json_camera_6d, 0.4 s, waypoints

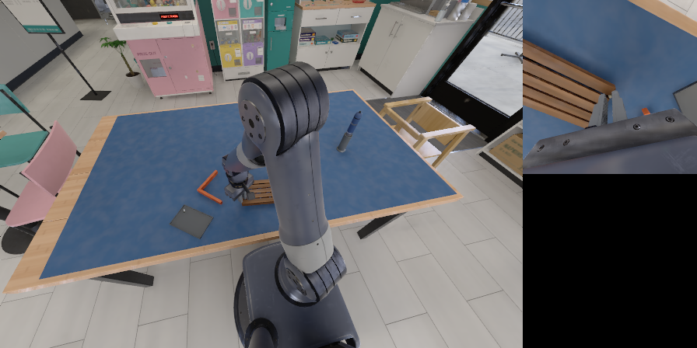R -80 100 727, 0 60 80, -64 61 -46, 11. Base. Camera 687, 0 -60 -80
{"arm": {"position": [-0.080, 0.100, 0.727], "rotation": [0.768, 0.508, -0.389, -0.640, 0.613, -0.463], "gripper": 0.011}, "base": [0.000, 0.000, 0.000]}

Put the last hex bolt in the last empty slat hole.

{"arm": {"position": [-0.093, 0.089, 0.708], "rotation": [0.831, 0.446, -0.333, -0.557, 0.675, -0.484], "gripper": 0.011}, "base": [0.000, 0.000, 0.000]}
